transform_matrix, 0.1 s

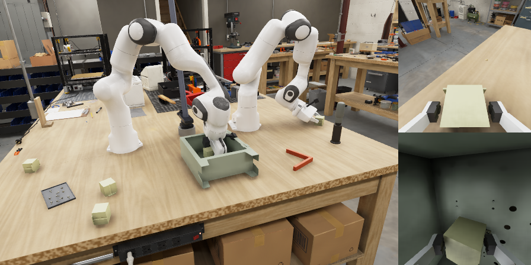R 357 33 46, -42 0 -91, 91 3 -42, 54. L 185 764 34, 70 57 -44, 63 -77 1, 68. Camera 1413 -333 582, -89 26 -37, 30 95 -5
right matrix: -0.033 0.908 -0.417 0.357 0.999 0.034 -0.004 0.033 0.011 -0.417 -0.909 0.046; gripper: 0.054
left matrix: 0.339 0.634 0.695 0.185 0.284 -0.773 0.567 0.764 0.897 0.005 -0.442 0.034; gripper: 0.068

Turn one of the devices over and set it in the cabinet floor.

right matrix: -0.033 0.905 -0.425 0.357 0.999 0.036 -0.002 0.033 0.013 -0.424 -0.905 0.044; gripper: 0.045
left matrix: 0.340 0.633 0.695 0.185 0.281 -0.774 0.568 0.764 0.897 0.002 -0.441 0.035
